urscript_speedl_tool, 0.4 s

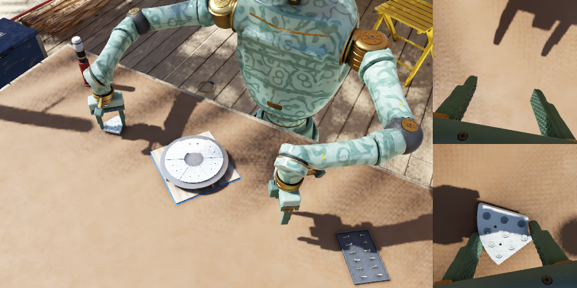R -367 951 944, 0 100 -1, -97 0 -24, 63. L 180 900 565, -1 100 1, 7 1 -100, 73. Base. Camera 976, 0 75 66, 100 0 0

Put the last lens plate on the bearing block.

speedl(in_tool([0.021, -0.030, -0.104, 0.00, 0.00, -0.14]), a=5) # right
rq_move(122) # right
speedl(in_tool([0.000, 0.000, 0.000, 0.00, 0.00, 0.00]), a=5) # left
rq_move(86) # left
set_base([0.000, 0.000, 0.000])
